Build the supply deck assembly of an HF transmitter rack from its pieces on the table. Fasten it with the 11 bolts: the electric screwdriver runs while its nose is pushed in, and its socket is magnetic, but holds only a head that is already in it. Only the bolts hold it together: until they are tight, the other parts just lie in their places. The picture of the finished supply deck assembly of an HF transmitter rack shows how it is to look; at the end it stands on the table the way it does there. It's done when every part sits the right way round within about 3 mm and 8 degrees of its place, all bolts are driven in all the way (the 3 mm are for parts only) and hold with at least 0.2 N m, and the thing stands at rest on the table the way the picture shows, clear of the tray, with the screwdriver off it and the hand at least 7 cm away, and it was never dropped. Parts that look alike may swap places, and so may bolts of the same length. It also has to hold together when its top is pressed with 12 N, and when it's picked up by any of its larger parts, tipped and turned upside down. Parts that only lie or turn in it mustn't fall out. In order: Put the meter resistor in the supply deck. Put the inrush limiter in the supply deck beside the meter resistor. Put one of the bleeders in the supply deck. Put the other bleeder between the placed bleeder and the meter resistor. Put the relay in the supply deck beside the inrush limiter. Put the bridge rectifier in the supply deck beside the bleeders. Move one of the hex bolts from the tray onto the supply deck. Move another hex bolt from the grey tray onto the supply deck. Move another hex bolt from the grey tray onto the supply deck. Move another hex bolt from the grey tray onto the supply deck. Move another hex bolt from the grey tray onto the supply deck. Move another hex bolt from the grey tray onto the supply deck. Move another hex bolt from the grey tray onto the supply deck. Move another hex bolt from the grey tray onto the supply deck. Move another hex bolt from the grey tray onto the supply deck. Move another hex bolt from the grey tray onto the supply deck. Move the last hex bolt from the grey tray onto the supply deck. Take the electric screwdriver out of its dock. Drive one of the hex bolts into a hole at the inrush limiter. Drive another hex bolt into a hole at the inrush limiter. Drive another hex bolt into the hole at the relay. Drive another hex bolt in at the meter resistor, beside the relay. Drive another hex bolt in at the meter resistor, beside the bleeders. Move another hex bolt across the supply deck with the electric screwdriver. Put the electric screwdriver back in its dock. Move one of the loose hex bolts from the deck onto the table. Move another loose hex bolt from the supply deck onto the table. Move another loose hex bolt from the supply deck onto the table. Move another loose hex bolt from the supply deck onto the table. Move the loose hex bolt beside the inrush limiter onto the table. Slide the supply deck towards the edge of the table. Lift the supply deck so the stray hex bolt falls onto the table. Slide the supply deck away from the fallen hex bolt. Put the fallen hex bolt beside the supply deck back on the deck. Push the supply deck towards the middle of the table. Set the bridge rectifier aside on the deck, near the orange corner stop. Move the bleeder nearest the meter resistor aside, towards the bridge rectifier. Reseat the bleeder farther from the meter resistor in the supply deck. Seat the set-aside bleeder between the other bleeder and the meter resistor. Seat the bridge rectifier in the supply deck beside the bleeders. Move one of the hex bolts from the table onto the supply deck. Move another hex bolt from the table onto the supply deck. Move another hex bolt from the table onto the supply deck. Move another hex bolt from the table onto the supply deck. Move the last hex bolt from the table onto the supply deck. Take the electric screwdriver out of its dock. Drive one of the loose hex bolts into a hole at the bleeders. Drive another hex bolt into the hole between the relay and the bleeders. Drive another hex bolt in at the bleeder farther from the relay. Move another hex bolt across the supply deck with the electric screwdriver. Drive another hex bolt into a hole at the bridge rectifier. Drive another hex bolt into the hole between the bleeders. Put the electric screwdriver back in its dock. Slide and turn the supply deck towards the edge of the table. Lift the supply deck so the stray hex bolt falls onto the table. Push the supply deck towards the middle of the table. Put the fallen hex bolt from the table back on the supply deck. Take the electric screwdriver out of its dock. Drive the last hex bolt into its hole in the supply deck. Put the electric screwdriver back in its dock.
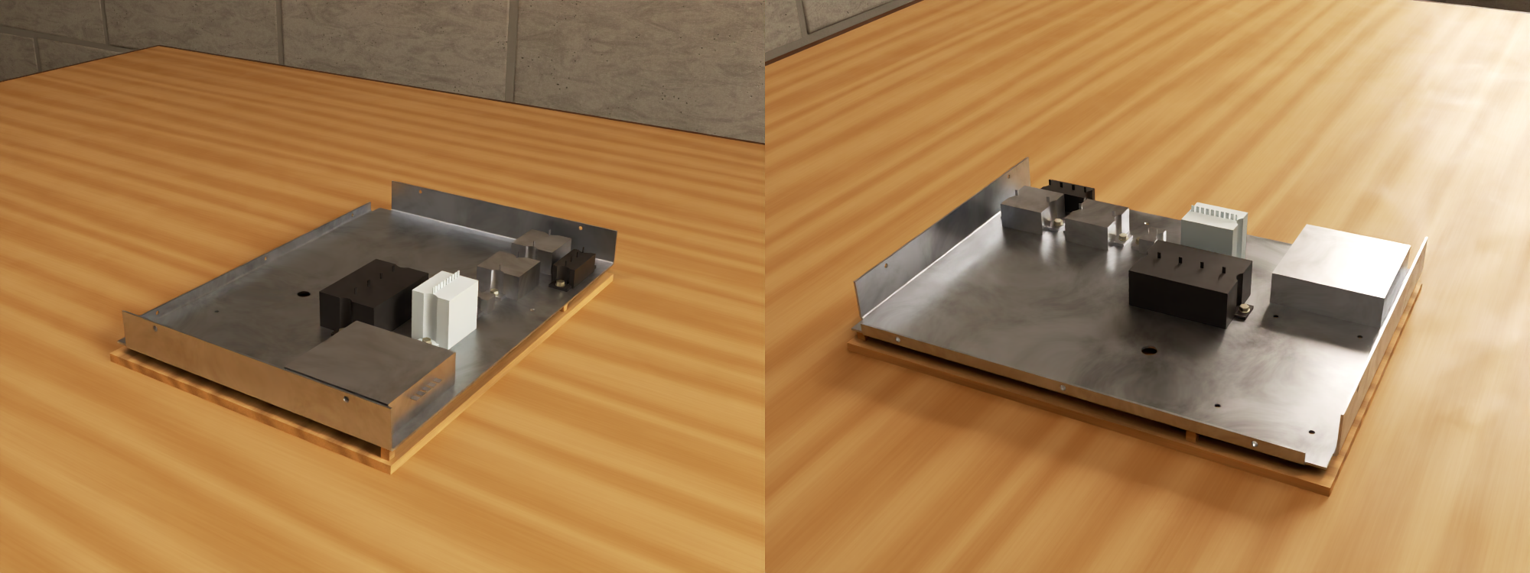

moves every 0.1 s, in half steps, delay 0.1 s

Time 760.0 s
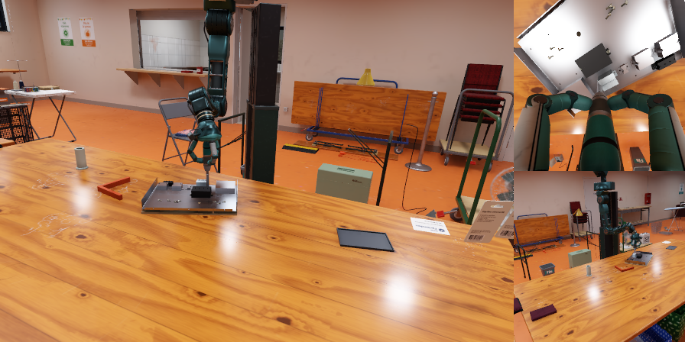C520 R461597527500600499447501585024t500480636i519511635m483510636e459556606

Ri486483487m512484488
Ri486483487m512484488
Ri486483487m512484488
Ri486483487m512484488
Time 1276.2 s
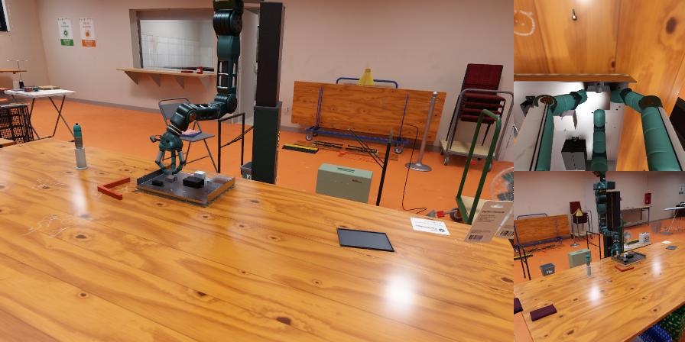C520 R419617562499600500580500560029t500473652i522513651m486508648e467555629

R497502505i491491496
R495502504i491491496
R496500501i491491496
R496500498i491491495
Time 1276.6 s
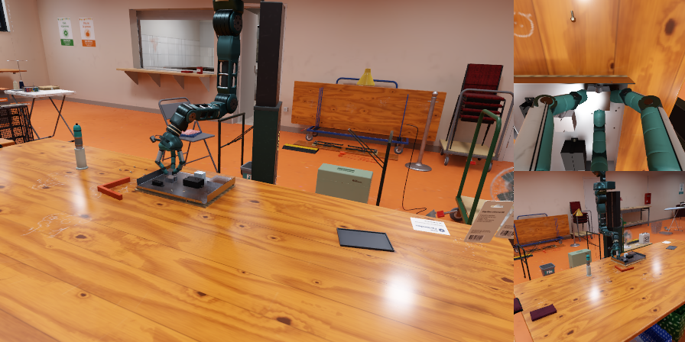C520 R418617563500600500580500560029t500473652i522513651m486508648e467555629

R496500495i491491495
R498500494i491491495
R501500494i491491495
R502500496i491491495
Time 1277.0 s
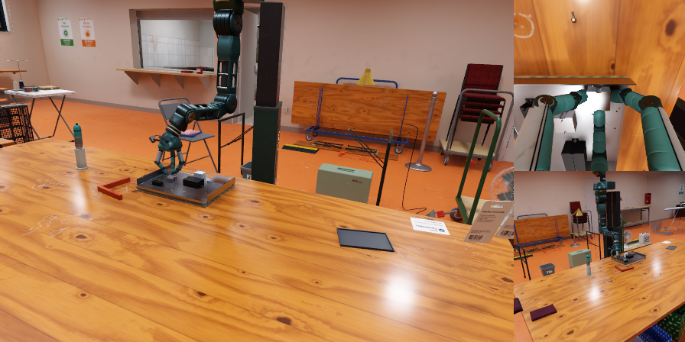C520 R418617563500600501580500560029t500473651i522513651m486508648e467555629

R504500499i491491495
R503500500i491491496
R500500503i491491496
R497500503i491491496
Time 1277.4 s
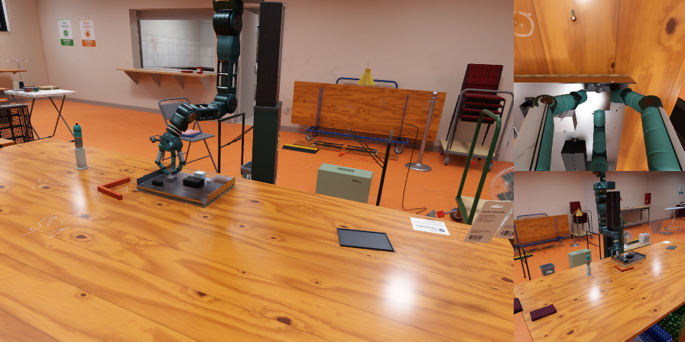C520 R418617562499600501580500560029t500473651i522513651m486508648e467555629

R498500501i491490495
R500500500i491490495
R502500499i491490495
Ri491490495
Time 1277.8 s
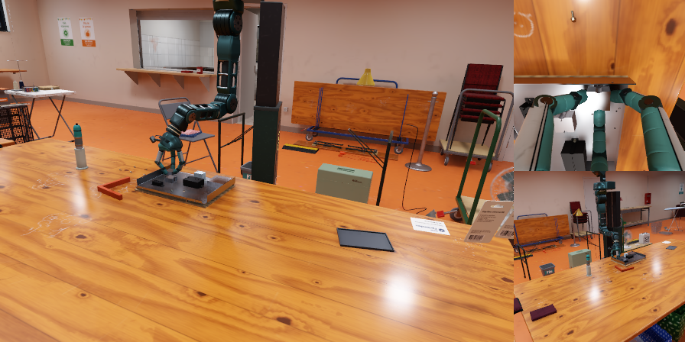C520 R418617563500600500580500560029t500473651i522513651m486508648e467555629

Ri491490495m501498499
Ri491490495
Ri491490495
Ri491490495
Ri491490495
Ri491490495
Ri491490495
Rt500506498i494493497m501499499
Rt500501500i499498500m500499500
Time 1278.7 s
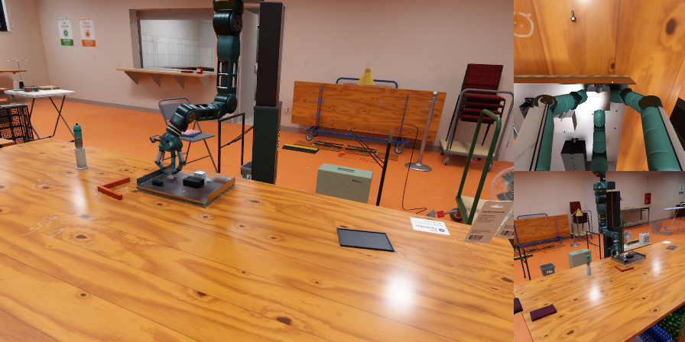C520 R418617563500600501580500560029t500473652i522513651m486508648e467555629

R500500500t500499500i501500500m499500500
Rt500499500m499501500
Rt500499500
Rt500497500i503502500m494503501
Rt500494500i506503501m489507503
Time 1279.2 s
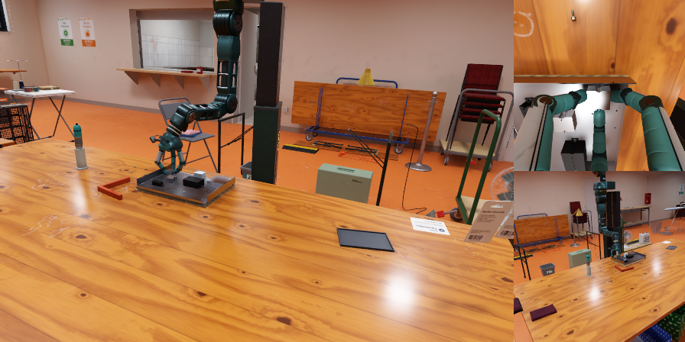C520 R418617563500600500580500560031t500472652i523513651m485509648e467555629

Ri506503501m488507503
Rt500497501m491505503
Rm495503502
Rm497502501
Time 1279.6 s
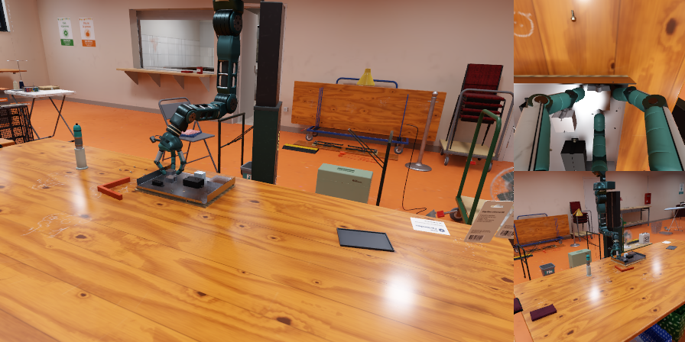C520 R418617563500600500580500560048t500466652i528516652m473515651e467555629

R500498500i501501501
hold
R500494500
R500488500
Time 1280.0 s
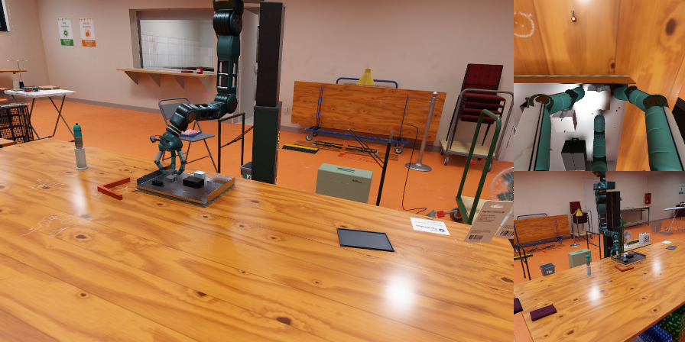C520 R418617563500600500580500560052t500466653i530517653m471517652e467555629

R500478500
R500470503
R500462503
R498462501
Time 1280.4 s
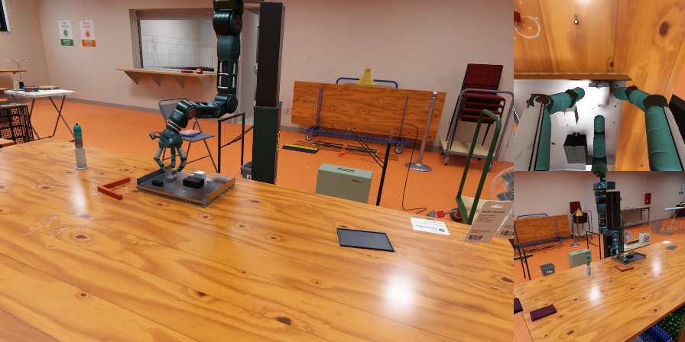C520 R418613563499600500580500560052t500466653i530517653m470517652e467555629

R499468498
R500480497
R502490499
hold
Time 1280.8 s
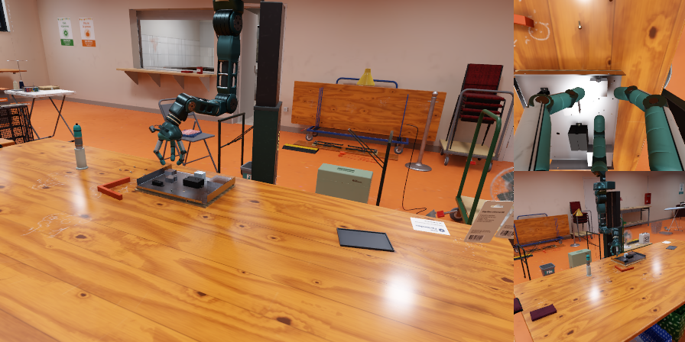C520 R418606563499600500580500560052t500466653i530517653m470517652e467555629

R500500500
hold
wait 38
R500500497
R502502490
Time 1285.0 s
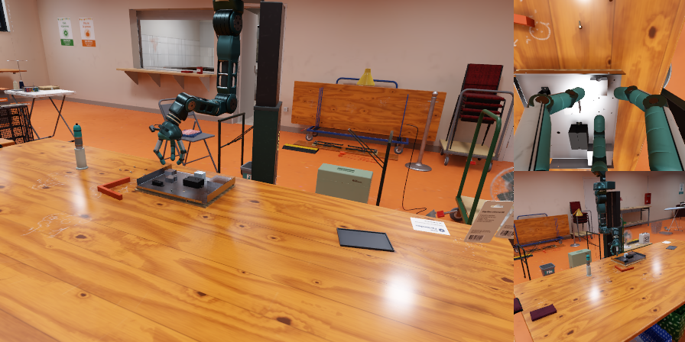C520 R418606563500600500580500560052t500466653i530517653m470517652e467555629

R505504478500498500500t500499500i501500500m499501501
R510504458
R514506442500498500500
R515508433500498500500
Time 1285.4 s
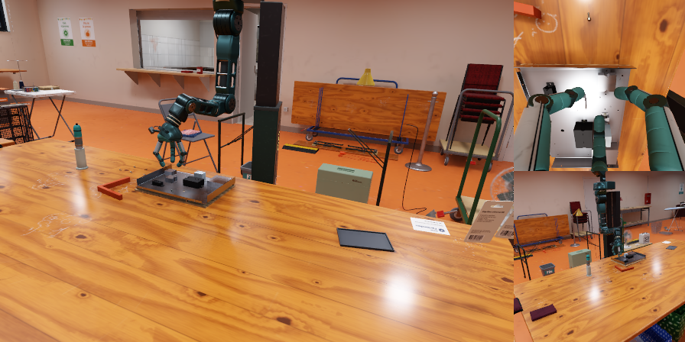C520 R420607556500600500580500560054t500465653i530517653m469518653e465555626

R513508440500498500500
R509504454
R505502472
R503502487
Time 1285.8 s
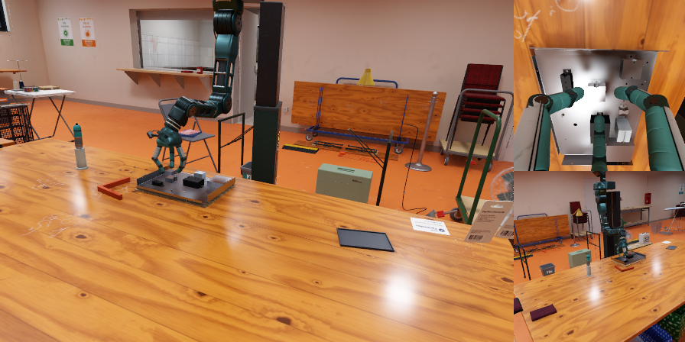C520 R422608545499600501579500561054t500465653i530518653m469518653e462554617

hold
hold
hold
hold
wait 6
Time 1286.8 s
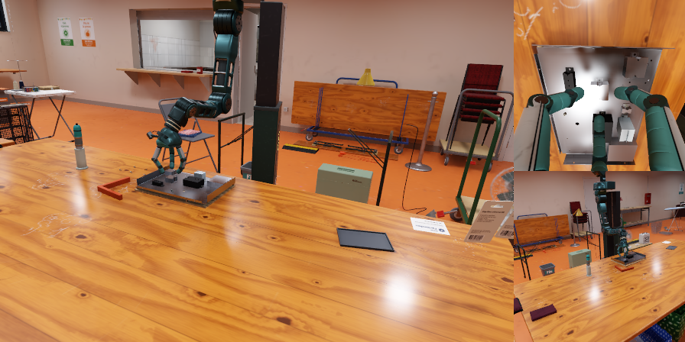C520 R422609544499600501579500561054t500465653i530518653m469518653e462553616

hold
R500502500
R501512502
R501522502
R501518502
R500508500
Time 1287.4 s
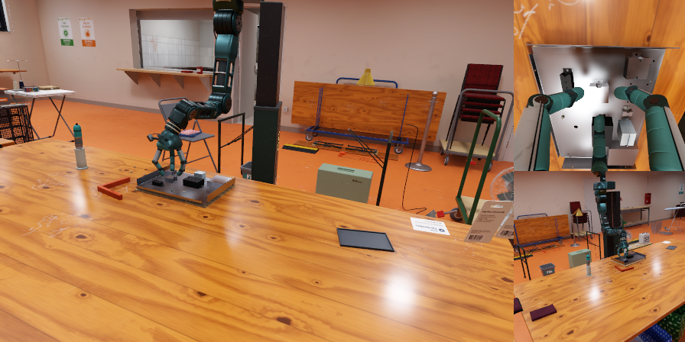C520 R422612544500600501579500561054t500465653i530518653m469518653e462554616

hold
hold
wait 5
R500502500500502500500
R499506498
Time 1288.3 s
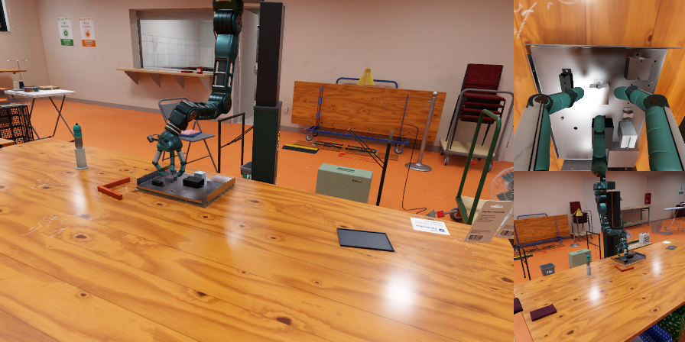C520 R422612544499600501579500561054t500465653i530518653m469518653e462554616

R499510498500504500500
R500516500500504500500
R500518500500504500500
R500518503500504500500
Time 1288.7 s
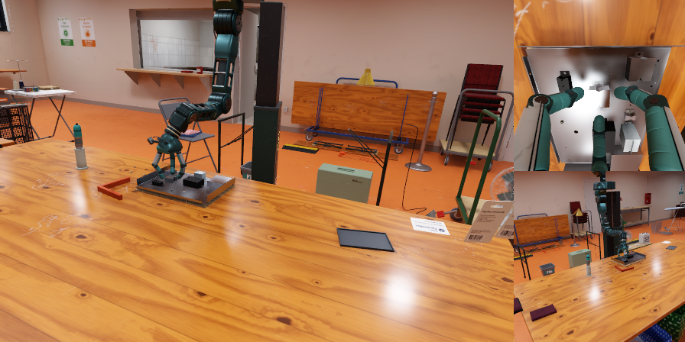C520 R422615544500600501581500559054t500465653i530518653m469518653e462553615

R500516503
R501512502
R502506499t500502499i497498499m503498499
Rt500506498i492496497m508495497
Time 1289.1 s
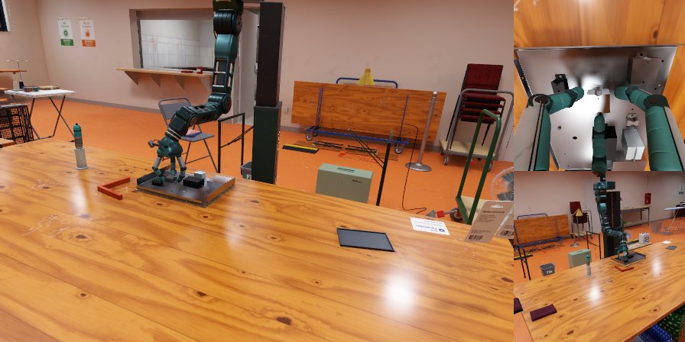C520 R422618544500600501582500558054t500465653i530518653m469518653e462553615

R502500499500498500500t500509497i488493496m512493496
R502500499t500510498i488493496m513493496
R502500499500498500500t500506499i493496498m507496498
R500500500500496500500t500506499i493496498m506497498
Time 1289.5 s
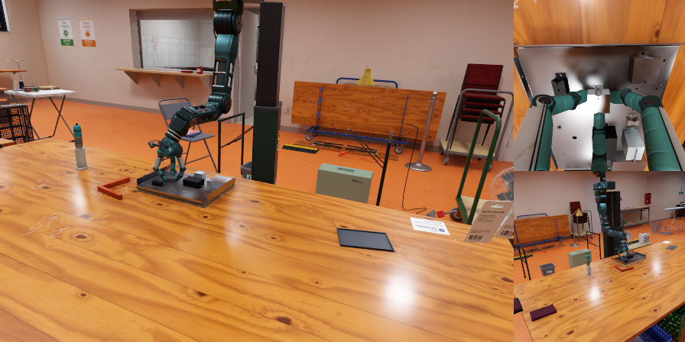C520 R422618544500600501581500559031t500473650i521512650m482511649e462553615

Rt500506498m504498499
R498500501500498500500t500509498i490494497m506497499
R498500501500498500500m506497498
R498502501i490494496
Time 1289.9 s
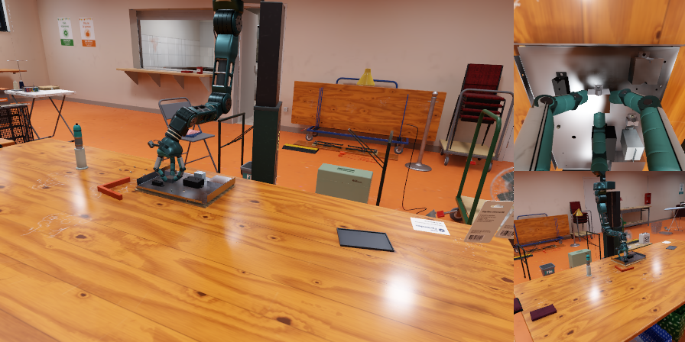C520 R422618544499600501580500560028t500475651i520511650m483510649e462553615

R498502501500498500500t500508498i490494496m506497498
Rt500508497
R500502500
hold
hold
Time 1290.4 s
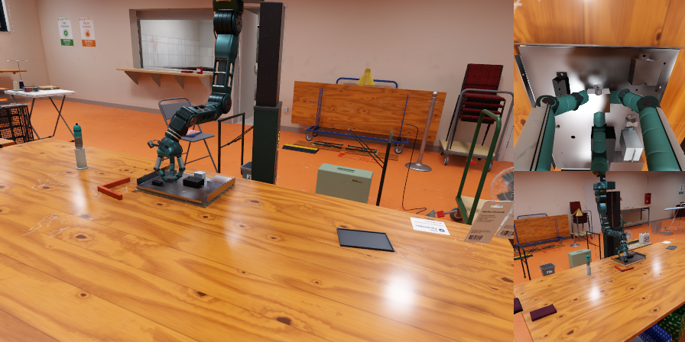C520 R422618544499600501579500561027t500475651i520511651m484509650e462553615

Ri489494495
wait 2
R500498500
R500492500
R500484500
R500472500
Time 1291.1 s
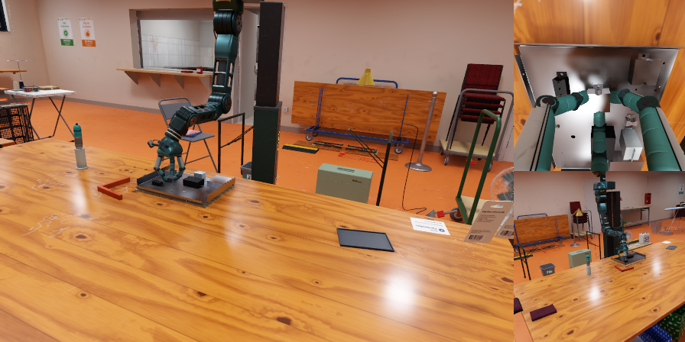C520 R422617544499600501579500561027t500476651i520511651m484509650e462553615

R503460503
R505454512
R512456527m505498498
R519462542m505498498
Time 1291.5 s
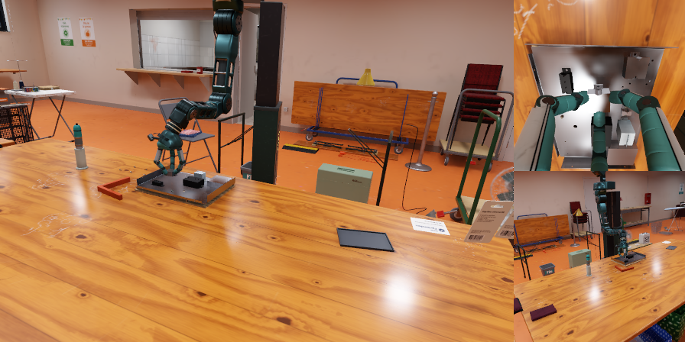C520 R423610545499600500579500561027t500476651i520511651m484509650e462554617

R528476549500502500500m505498498
R530488548m505498498
R524498538503502500500m505498498
R512502524i489493495m505498498
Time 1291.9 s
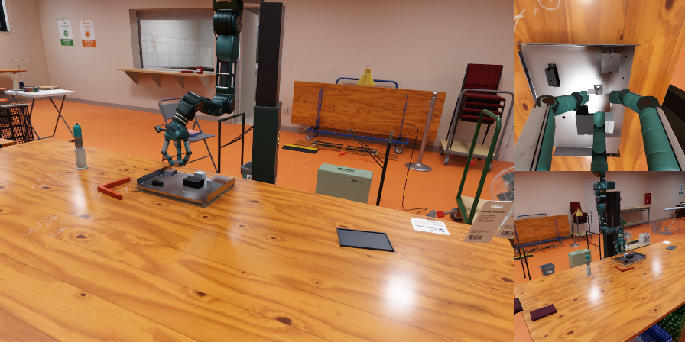C520 R428604554499600500580501561027t500476651i520511651m484509650e466555626

Ri489493495m505498498
Ri489493495m505498498
Rm505498498
Rm505498497
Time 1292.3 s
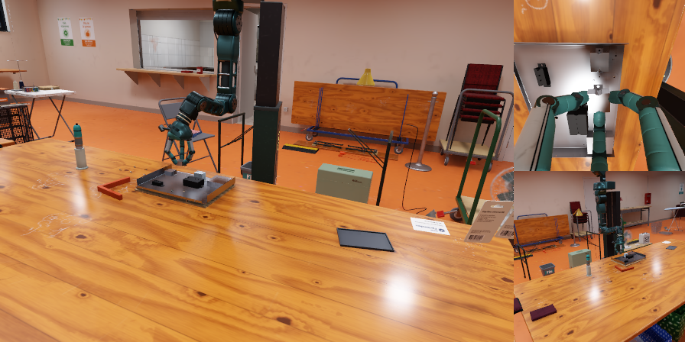C520 R429604557499600501580500560027t500476651i520511651m484509650e467555629

Rm505498497
Rm505498498
Rm505498498
Ri489493494m505498498
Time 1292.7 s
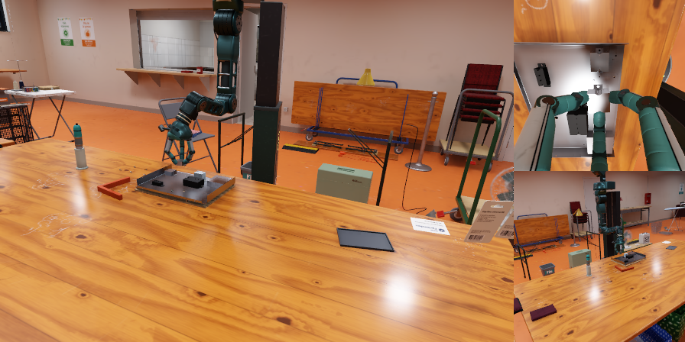C520 R429604557499600501580500560027t500475651i519511651m484509649e467555629

Ri489493494m505498498
Ri489493494m505498498
Ri489493494m505499498
Ri489493494m505499498
R501502502i489493494m505499498
R501508502i489493494m505499498
R501516502i489493494m505499498
R501526502501502502500i489493494m505499498
